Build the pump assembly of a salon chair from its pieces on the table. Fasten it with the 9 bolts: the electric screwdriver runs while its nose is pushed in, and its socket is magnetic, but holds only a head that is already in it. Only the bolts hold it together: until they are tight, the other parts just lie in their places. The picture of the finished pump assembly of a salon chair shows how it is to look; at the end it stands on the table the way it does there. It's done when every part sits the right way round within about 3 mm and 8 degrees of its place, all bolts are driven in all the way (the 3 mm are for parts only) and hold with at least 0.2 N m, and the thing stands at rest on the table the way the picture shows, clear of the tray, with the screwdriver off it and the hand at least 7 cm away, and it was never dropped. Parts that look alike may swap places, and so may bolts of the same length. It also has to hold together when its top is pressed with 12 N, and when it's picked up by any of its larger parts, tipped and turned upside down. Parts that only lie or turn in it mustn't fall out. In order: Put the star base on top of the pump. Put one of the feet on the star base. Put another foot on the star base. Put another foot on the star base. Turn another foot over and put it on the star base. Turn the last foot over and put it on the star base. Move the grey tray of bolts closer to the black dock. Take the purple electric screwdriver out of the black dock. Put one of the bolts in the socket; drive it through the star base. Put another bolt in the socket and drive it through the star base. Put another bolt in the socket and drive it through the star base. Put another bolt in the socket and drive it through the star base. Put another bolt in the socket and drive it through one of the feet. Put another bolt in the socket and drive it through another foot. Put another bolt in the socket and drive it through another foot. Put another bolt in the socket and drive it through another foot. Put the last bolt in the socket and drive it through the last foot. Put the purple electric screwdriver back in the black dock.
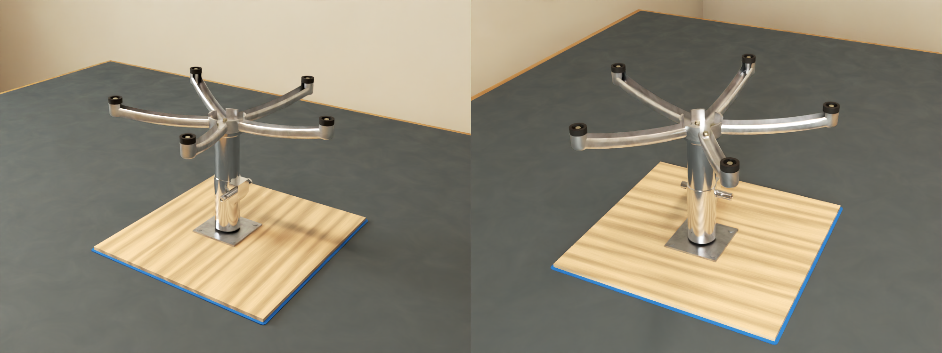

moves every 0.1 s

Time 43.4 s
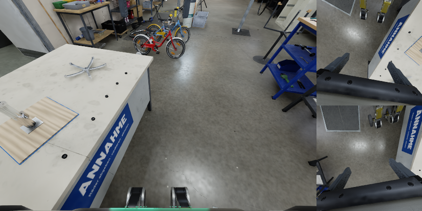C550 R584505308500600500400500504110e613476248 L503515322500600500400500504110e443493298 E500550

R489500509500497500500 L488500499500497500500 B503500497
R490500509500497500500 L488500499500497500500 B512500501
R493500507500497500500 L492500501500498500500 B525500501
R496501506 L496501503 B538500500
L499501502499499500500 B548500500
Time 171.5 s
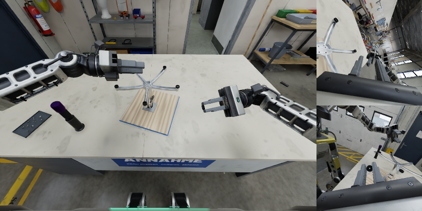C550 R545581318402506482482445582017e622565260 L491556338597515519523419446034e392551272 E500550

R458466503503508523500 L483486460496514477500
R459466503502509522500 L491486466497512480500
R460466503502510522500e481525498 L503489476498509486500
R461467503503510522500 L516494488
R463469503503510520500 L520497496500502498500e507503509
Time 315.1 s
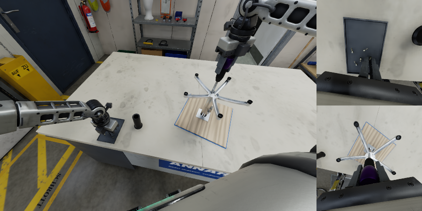C550 R573570355500600500595500532037e616521298 L444643319500600500595500469006e409544274 E482550

R500501499 L500501499500500500494
hold
hold
hold
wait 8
L501500500
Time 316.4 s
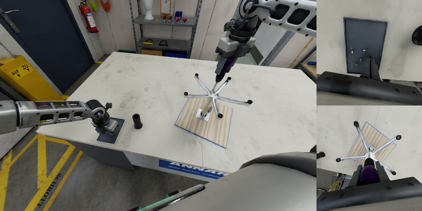C550 R573571355500600500595500531037e616521298 L444643319500600501595500469002e409544274 E482550

R500501500 L500491500
R500504500 L501478501500501499500
R500506500 L505465505503504494500
R500508500 L510457509507508487500
R500508500 L516456515512512480500
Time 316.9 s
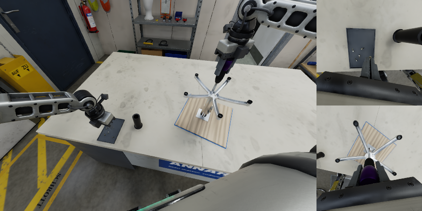C550 R573572355501600500595499532037e616522298 L447627322514599508591490460002e403537270 E482550

R500508500 L522457520517515476500
L524458523520517475500
L524457523522516475500
L523457523524515476500
L522456522525514477500
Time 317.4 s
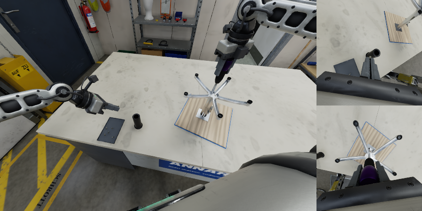C550 R573572356501600500595499531037e616522298 L460603334561572533566478428002e392541257 E482550

L520456522526512478500
L519457522527509479500
L517462519525507481500
R500508500 L515467516521505484500
L512474512517504488500
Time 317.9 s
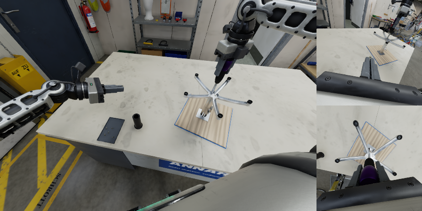C550 R573572356501600500595499531037e616522298 L468581344584529545549495413002e395558252 E482550

L509480509513502491500
L505489506508501494500
hold
hold
hold
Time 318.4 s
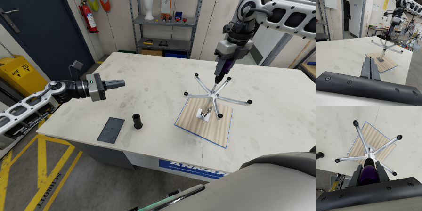C550 R573572355501600500595499531037e616522298 L470577346587518546547501412002e398564252 E482550

hold
hold
hold
hold
R500508500
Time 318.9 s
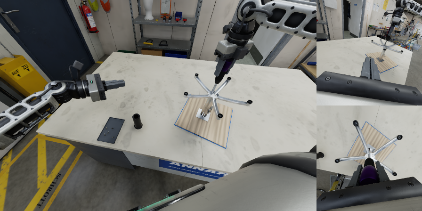C550 R573573355501600500595499532037e616522298 L470577346587519546547501412002e398564252 E482550

hold
hold
hold
hold
hold
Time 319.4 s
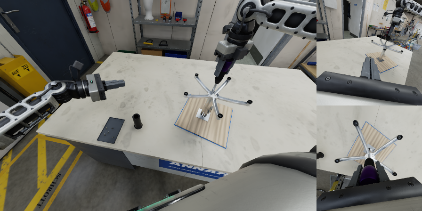C550 R573573355501600500595499531037e616522298 L470577346587519546547501412002e398564252 E482550

hold
hold
hold
R501508500
hold
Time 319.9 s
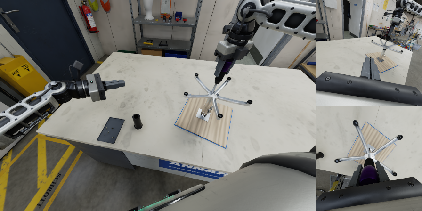C550 R573573355501600501595499532037e616522298 L470577346587519546547501412002e398564252 E482550

hold
hold
hold
hold
hold
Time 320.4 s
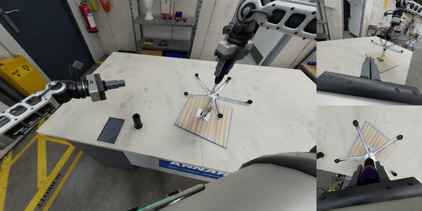C550 R573573355501600501595499532037e616522298 L470577346587519546547501412002e398564252 E482550

hold
R500507501
hold
hold
R500507500
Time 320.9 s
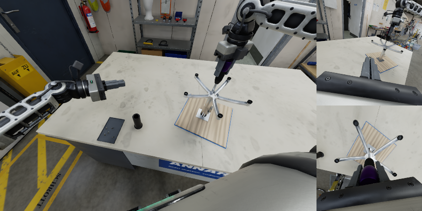C550 R573573356501600500595499532037e616522298 L470577346587519546547501412002e398564252 E482550

hold
hold
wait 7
R500503501 L507501504
R500497501 L516501509
R500490501 L525500514
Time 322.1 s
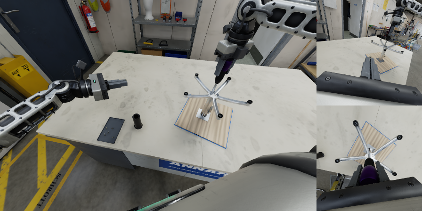C550 R573572355501600500595499532037e616522298 L473577347587519546547501412002e400564255 E482550

R500485500 L532499518
R495475500 L536499519
R487470501 L537500518
R474473503e485484514 L533500517
R461479503 L529501516
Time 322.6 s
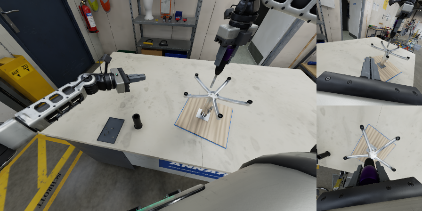C550 R567560356500600500595500531037e612517301 L492577357587519546547500412002e412564267 E482550

R455481503 L524500514
R454481504 L519501511
R453481505 L514501508
R453482504 L510500505
R452482503e464484516 L505500503
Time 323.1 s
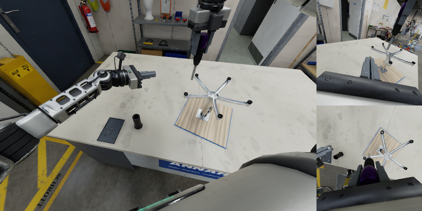C550 R541551358501600500595500531037e595510313 L502577363587519546547500412002e421564273 E482550

R453482503
R453482503
R454483504
R456484504
R459485503
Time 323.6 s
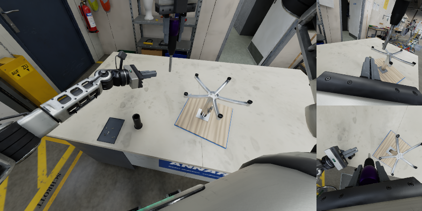C550 R516541360501600500595500531037e573503319 L502577363587519546547501412002e422563274 E482550

R465487502
R472490502
R482497502
R493505501
R499506501
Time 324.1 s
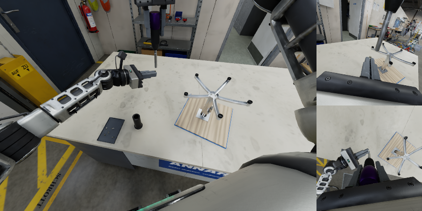C550 R503538361500600500595499532037e560501320 L502577363587519546547501412002e422563274 E482550

hold
R500500499
hold
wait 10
R500499500
hold
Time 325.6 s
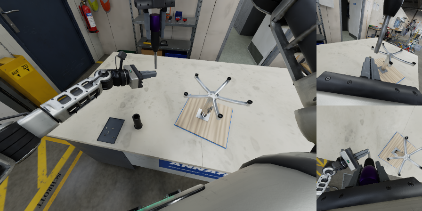C550 R503539361500600500595500531037e560501320 L502577363587519546547501412002e422563274 E482550

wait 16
R499502503
R498507507
R498508507
R499506504
R500504501 L500499499
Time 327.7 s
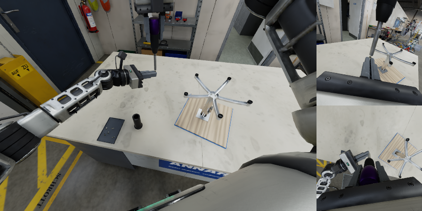C550 R502542363500600500595499532037e558503321 L502577363587519546547500412002e422563274 E482550

R500503500
R500502500500514500500
R500501501500533500500
R500500501500544500500
R499500499500548500500e500494497
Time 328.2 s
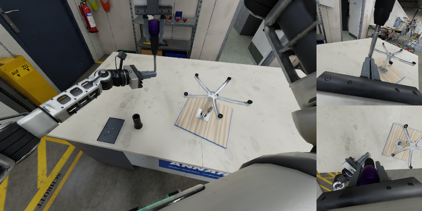C550 R502544364500600500600500490037e558503321 L502577363587519546547500412002e421563274 E482550

R500500498500549500500
R501499497500546500500
R502500499500518501500
R502500501500481500500
R501500502500459499500
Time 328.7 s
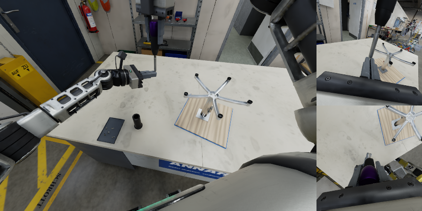C550 R502544363500600500587500450037e559502320 L503577363587519546547500412002e421563274 E482550

R499500502501451499500
R498500501501450500500
R498499500501450500500
R499499499501450500500
R500499499501450500500
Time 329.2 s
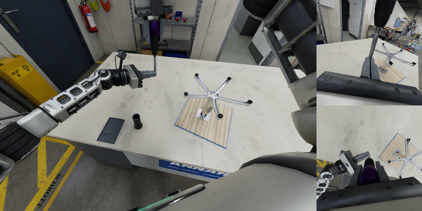C550 R502544363501600500591499541037e558504321 L502577363587519546547500412001e421563274 E482550

R501499499500449500500
R501499500500449500500
R500499500500453500500
R500499500501458500500
R500499500501486500500
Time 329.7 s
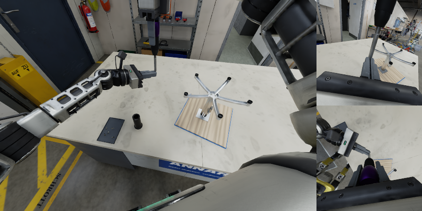C550 R502544363500600500524500597037e559506322 L502577363587519546547500412001e421563274 E482550

R500499500500524500500e500495498
R500499500500545500500
R499499500501549500500
R500500500501548500500
R500500501500546500500
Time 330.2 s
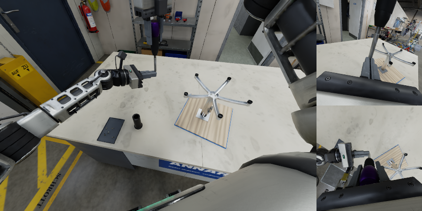C550 R502544363500600500582499558037e559504321 L502577363587519546547500412001e422563274 E482550

R500499501500532500500
R500499500501514500500
hold
hold
hold
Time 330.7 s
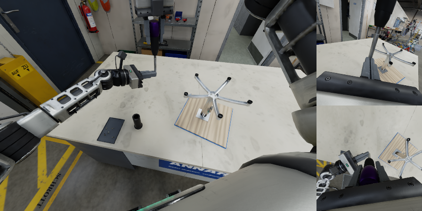C550 R502544363500600500595500531037e559504321 L502577363587519546547500412001e421563274 E482550

hold
hold
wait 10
L500500500500500500514
L500500500500500500509
hold
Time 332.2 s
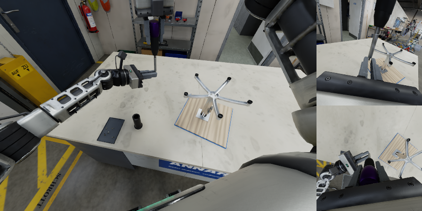C550 R502544363500600501595499531037e559504321 L503577363587519546547500412009e422563274 E482550

hold
L496501497
L486503492e486499493
L475503486
L464500481
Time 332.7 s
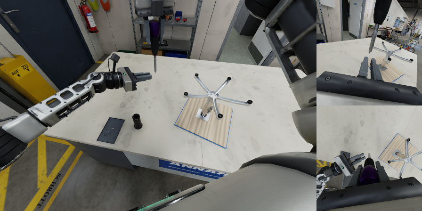C550 R502544363500600501595499531037e559504321 L495578359586519546547501412009e416563270 E482550

R504500498 L460501478494499500500
R514502496 L464508480482496499500
R525505495 L472514483473494498500
R536507493 L480518487468491498500
R542508491 L485520491465489499500
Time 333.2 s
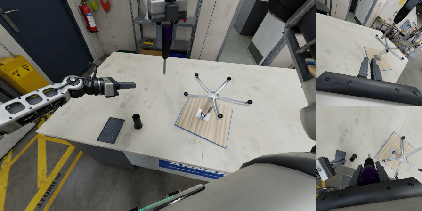C550 R515547361500600501595499531037e571505320 L479585349582536544556463426009e401555261 E482550

R545508491499500500500 L486520492465487499500
R546509491e543505487 L486520492466484500500
R546510490 L485521491467482500500
R545509490 L485520491468481501500
R545509490 L485520491468479501500
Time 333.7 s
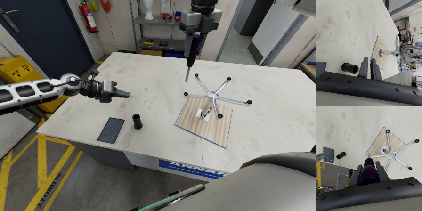C550 R540553356500600501595500531037e594510313 L470596345569562538571432483009e398538265 E482550

R545509490 L485519491469478502500
R544509490 L485520490471476502500
R543509490 L484520490473474503500e514469513
R543509490 L484520490474474504500
R542509491 L484519491475473505500
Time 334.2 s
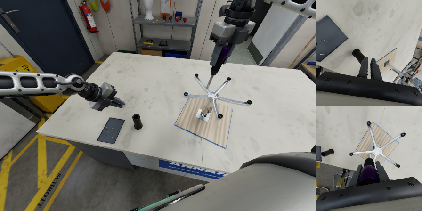C550 R564559350500600500595500531037e612517301 L462608339549583527565444551009e404523271 E482550

R536509492 L484519490476471505500e516486511
R527510494 L484518490479470506500e511496508
R516514496 L484519490480469507500e510501507
R508516499 L485519490481468508500e510504507
R503513500 L485518490483467509500e508507506
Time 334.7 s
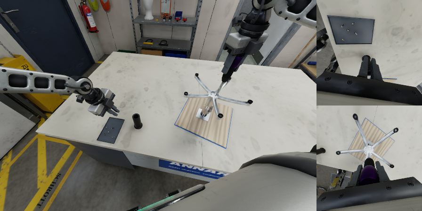C550 R575565348500600500595500532037e620522293 L453617333526596514526479594009e411519276 E482550

R501508500e501500498 L484518490485467510500e506511506
R500503499 L484517491487466510500e504515505
R499500500e500498499 L485519491489468511500e504519504
L486523492492472510500e505523504
L490525494495479508500e504525502
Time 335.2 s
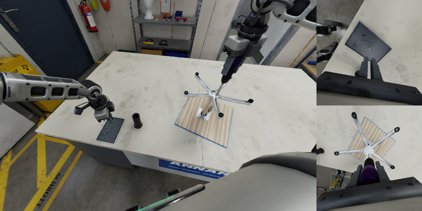C550 R575566348500600500595500531037e620520292 L445626329502600502471499596009e413527279 E482550

Re500498500 L495525497498489504500e503525501
L499524498499496501500e503525499
Re501495499 L500517500
L500513499
L500506500
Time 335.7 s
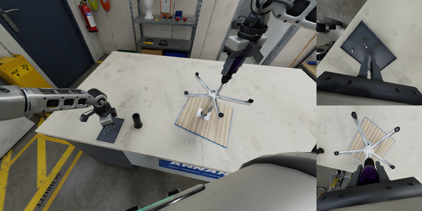C550 R575566348500600500595500531037e620521292 L444637328500600500464500593009e415539278 E482550

hold
hold
hold
hold
hold
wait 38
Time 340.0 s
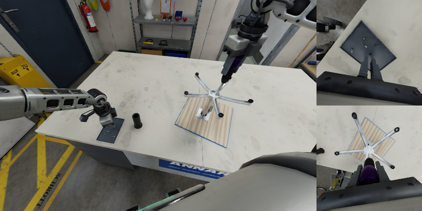C550 R575566348500600500595500531037e620521293 L444637328500600500465500593009e415539279 E482550

R500500500 L500504500
R500503500 L500510501500498500500
R500505500 L501512501
R500504500 L501510501
R500502500 L500507500
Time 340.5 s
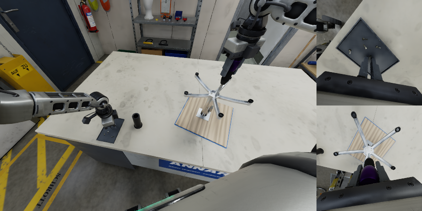C550 R575568348500600500595500531037e620521292 L444642329500600500463500593009e416542279 E482550

R501500501
R501500500
R500500499
R498500498
R497500500
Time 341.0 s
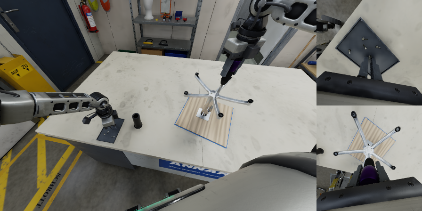C550 R575568348500600500595499531037e620521292 L444642329500600500463500593009e416543279 E482550

R498500502
R500500503
hold
R500501500
R500501499 L500501500500500500491
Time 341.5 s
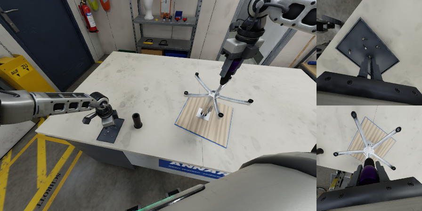C550 R575569349500600500595500532037e620521293 L444642329500600500463500593008e416543279 E482550

R500500500501500500500
R500499500
hold
hold
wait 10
R500500500 L499495499
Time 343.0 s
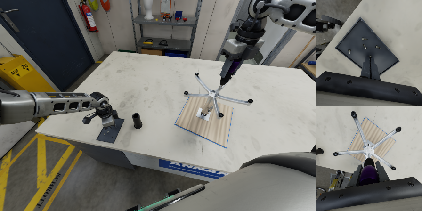C550 R575569348500600500595500531037e620521292 L444642329500600500463500593002e417543279 E482550

R500503501 L499483499
R500506501 L501471502502506498500
R500507500 L505464504504516494500
R500508500 L508467505506525491500
R500508501 L510474506509530490500
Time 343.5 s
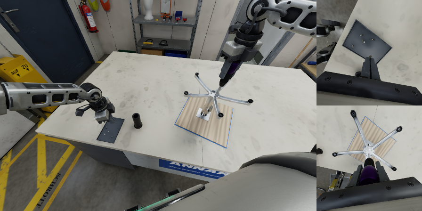C550 R575571349501600500595499532037e620522293 L446627330509599506484496599002e409534276 E482550

L511480507512532489500
R501507501 L512481508513533490500
L512481508515533491500
L511481508517532492500
L510481507518531493500
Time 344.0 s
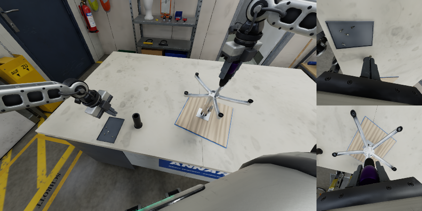C550 R575571349500600500595500532037e620522293 L452616334533592519541468586002e400535268 E482550

L511480507520530493500
L511480508522529494500
R501507500 L511480507523528495500
L511480507524527496500
R501507501 L510480507526526497500
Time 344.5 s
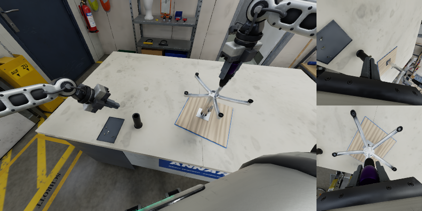C550 R575571349500600500595499532037e620522293 L458605338556577530570437533002e395542260 E482550

L510479507528525498500
L511479507529523498500
L510479507530522498500
L510479507531521499500
R501507501 L509479507532519500500
